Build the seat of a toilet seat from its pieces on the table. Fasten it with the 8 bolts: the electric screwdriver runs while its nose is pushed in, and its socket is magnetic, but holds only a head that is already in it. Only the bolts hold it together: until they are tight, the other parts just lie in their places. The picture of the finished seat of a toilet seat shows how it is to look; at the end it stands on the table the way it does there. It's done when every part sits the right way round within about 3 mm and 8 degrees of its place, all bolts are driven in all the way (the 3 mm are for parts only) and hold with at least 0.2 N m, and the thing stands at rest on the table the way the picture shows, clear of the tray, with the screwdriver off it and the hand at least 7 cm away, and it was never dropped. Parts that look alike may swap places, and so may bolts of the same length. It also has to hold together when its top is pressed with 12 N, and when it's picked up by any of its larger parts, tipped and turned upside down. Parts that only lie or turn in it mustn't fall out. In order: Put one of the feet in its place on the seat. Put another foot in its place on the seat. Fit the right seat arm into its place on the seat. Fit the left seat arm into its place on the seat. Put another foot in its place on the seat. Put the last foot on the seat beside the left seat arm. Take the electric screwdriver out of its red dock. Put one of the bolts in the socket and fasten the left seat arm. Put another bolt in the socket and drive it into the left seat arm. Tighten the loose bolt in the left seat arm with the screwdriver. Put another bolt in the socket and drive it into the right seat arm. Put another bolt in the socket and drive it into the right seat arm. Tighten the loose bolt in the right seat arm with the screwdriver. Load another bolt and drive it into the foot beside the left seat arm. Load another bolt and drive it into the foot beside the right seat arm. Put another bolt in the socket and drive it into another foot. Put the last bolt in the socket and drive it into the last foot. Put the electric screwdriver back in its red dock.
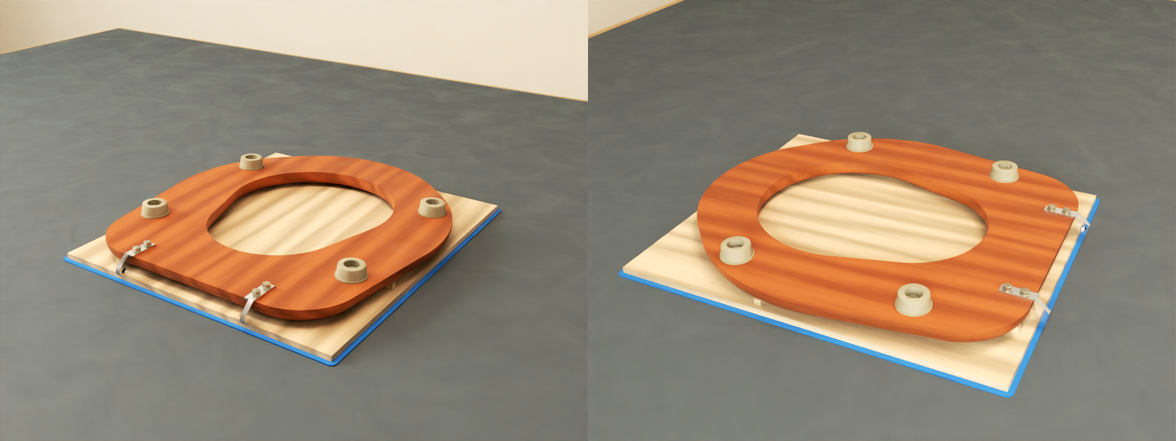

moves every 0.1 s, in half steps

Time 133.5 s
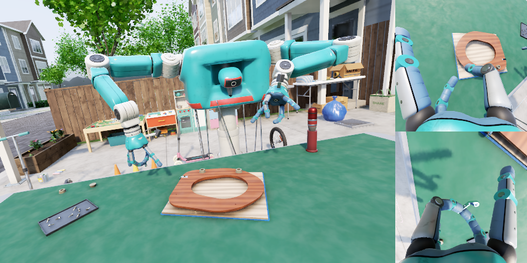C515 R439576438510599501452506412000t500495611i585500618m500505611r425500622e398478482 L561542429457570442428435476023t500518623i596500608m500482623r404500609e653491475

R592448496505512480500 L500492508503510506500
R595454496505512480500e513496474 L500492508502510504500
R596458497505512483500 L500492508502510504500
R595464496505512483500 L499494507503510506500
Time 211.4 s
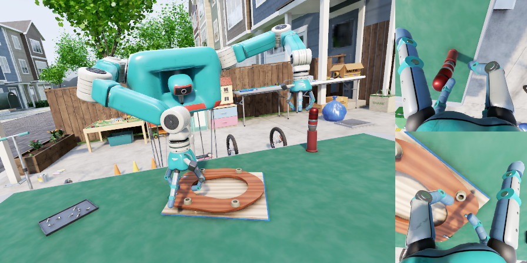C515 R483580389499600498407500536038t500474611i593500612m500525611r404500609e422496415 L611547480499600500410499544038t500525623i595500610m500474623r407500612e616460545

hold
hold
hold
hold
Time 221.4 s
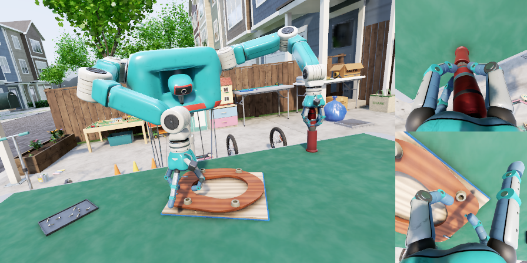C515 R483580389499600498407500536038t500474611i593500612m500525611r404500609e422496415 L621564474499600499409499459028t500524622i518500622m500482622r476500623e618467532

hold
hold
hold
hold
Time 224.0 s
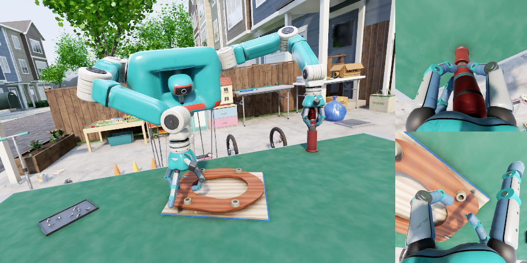C515 R483580389499600498407500536038t500474611i593500612m500525611r404500609e422496415 L621564474499600499409499459028t500524622i518500622m500482622r476500623e618467532

hold
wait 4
Lr542500467
hold
Li464500472
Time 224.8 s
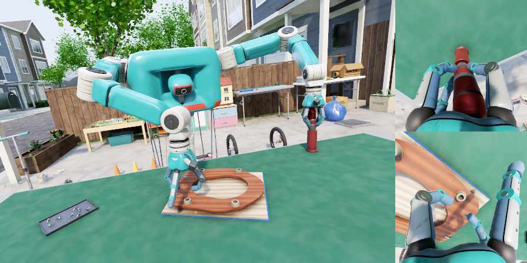C515 R483580389499600498407500536038t500474611i593500612m500525611r404500609e422496415 L621564474499600499409499459028t500524622i518500622m500482622r476500623e618467532

hold
Lm500538471
hold
hold
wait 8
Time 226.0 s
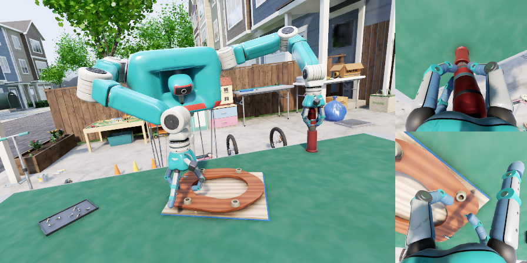C515 R483580389499600498407500536038t500474611i593500612m500525611r404500609e422496415 L621564474499600499409499459028t500524622i518500622m500482622r476500622e618467532

L499492501
L499482501m499538471
L499470501m499538471
L500452500
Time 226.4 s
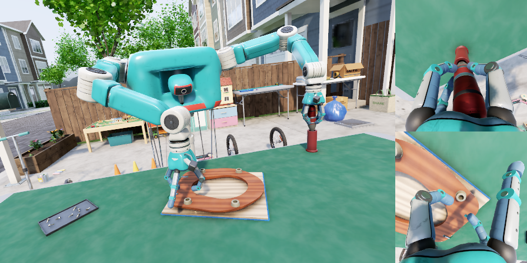C515 R483580389499600498407500536038t500474611i593500612m500525611r404500609e422496415 L621561474499600499409499459028t500524622i518500622m500482622r476500622e617466533

L500438500m499538471
L500428500i464500473m499538471r542500466
L499422501m499538471
L500420503m499538471
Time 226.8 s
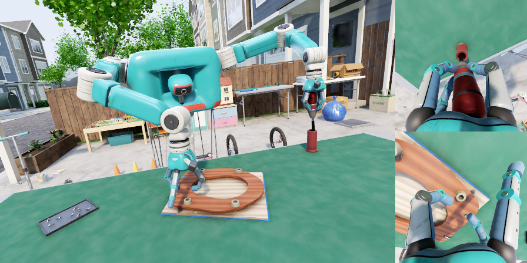C515 R483580389499600498407500536038t500474611i593500612m500525611r404500609e422496415 L621547473499600499409499459028t500524622i518500622m500482622r476500622e616462539

L502418504m499538471
L500420506m499538471
L499426504m499538471
L499440501m499538471
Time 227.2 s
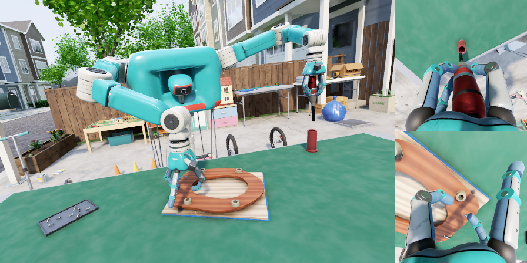C515 R483580389499600498407500536038t500474611i593500612m500525611r404500609e422496415 L621531474499600499409499459028t500524622i518500622m500482622r476500622e615458544

L500456500m499538471
L500472500m499538471
L497484500m499538471
Lm499538471
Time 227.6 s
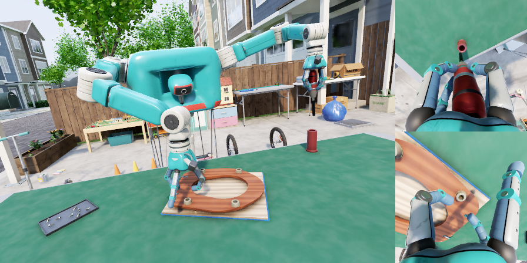C515 R483580389499600498407500536038t500474611i593500612m500525611r404500609e422496415 L621525474499600499409499459028t500524622i518500622m500482622r476500622e615458545

Lm499538471
Lm499537471
Lm499537471
Lm499537471 B500500499
R494496500500502500500 L498494496500502500500m499537471 B503500491
R477496501500506500500 L491494478500506500500m499537471 B509500474
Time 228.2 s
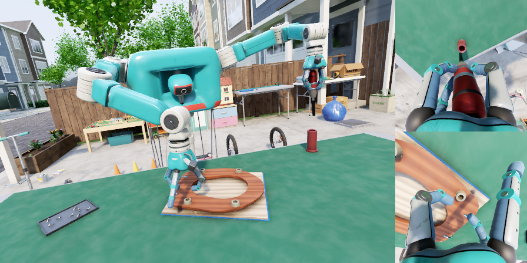C515 R482580389499600498407500537038t500474611i593500612m500525611r404500609e421496415 L621525473499600499409499459028t500524622i518500622m500482622r476500622e615458543

R453498497500510500500 L481494447500510500500m499537471e501490449 B513500454
R436500495501512501500 L472494427500514500500m499537471 B516499442
R441500499500512500500 L468492437500512500500m499537471 B517498441
R469496504 L479496472500506500500m499537471 B515496450
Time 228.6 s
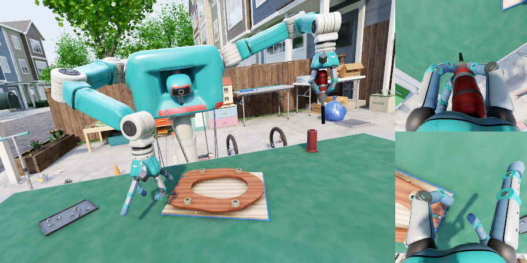C515 R453580384498600498418500558038t500474611i593500612m500525611r404500609e398494418 L608525432499600499402499482028t500524622i518500622m500482622r476500622e618456503

R504494501500498500500 L499496513500498500500 B511493470
R538494495500490500500 L523494552500490500500 B506492492
R556492493500486500500 L536494572499484499500
R549492497500488500500 L529494566497486500500
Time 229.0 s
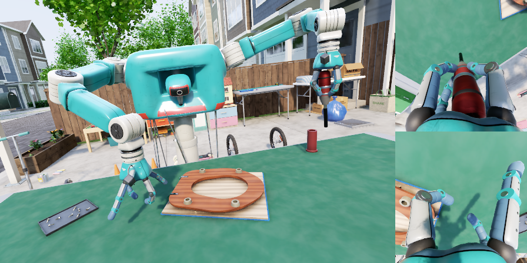C515 R453580381498600498418500557038t500474611i593500612m500525611r404500609e399495419 L608525430499600499402499481028t500524622i518500622m500482622r476500622e620457500

R527496498500492500500 L514494535r542500466
L503496508m499537472
R501500499 Lm499537472
R500496503 Lm499537472
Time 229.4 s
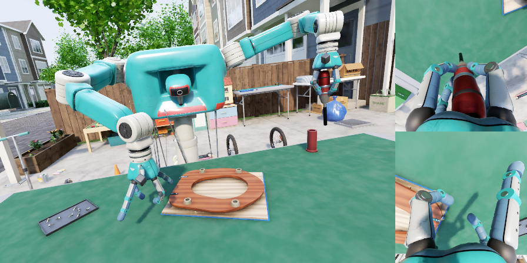C515 R457580380498600499416499554038t500474611i593500612m500525611r404500609e403496418 L610525434499600499402499478028t500524622i518500622m500482622r476500622e620457505

L499492504m499537472
R496496502 L496494499m499537472
R497498500500502500500 Lm499537472
R501498501500500500500 L500494503m499537472 B500500500
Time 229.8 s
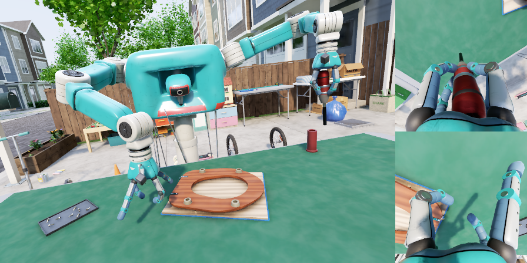C515 R457580380498600498416500555038t500474611i593500612m500525611r404500609e403496418 L610525434499600499402499479028t500524622i518500622m500482622r476500622e620457505

Lm499537472
Lm499537472
R499496501 Lm499537472
L500496500m499537472
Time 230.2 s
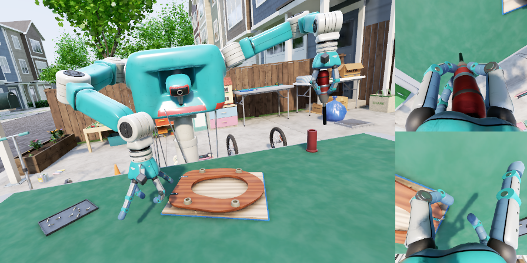C515 R457580380498600498416500554038t500474611i593500612m500525611r404500609e403496418 L610525435499600499402499478028t500524622i518500622m500482622r476500622e620457505

Lm499537472
Lm499537472
Li464500474m499537472
Lm499537472
